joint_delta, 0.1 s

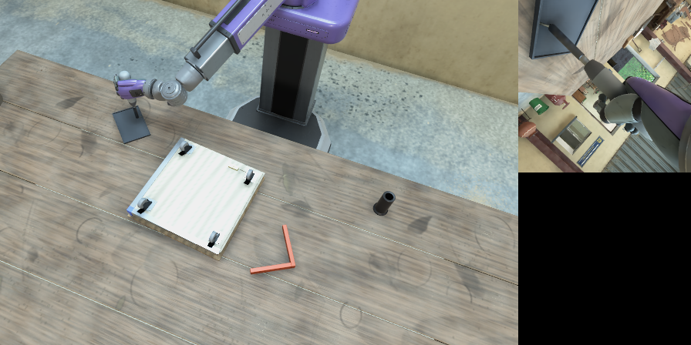R joints 23 67 110 -91 -64 14, 517 -439 153, -59 -80 -5, 80 -57 -19, 0, tips 35 66 101, 19 32 74, 6 29 74, -8 26 68, -20 27 69. Torso joints 690. Base. Camera 1275 283 1107, -51 -14 -85, -35 94 5

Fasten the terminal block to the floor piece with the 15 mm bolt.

R499501499502500498501t499501499i501500499m500500501r499502484l502499482
